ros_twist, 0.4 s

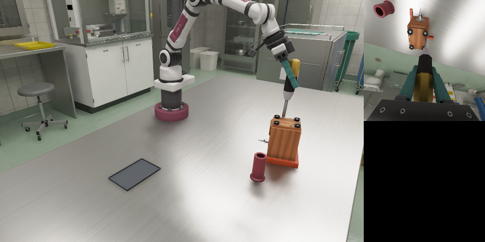R 559 -44 279, 50 15 -85, -27 96 1, 33. Camera 745 -935 530, -53 73 -43, 81 59 0

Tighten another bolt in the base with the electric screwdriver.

twist: {linear: {x: 0.000, y: 0.000, z: -0.001}, angular: {x: -0.01, y: -0.01, z: 0.00}}
gripper: {position: 0.001}
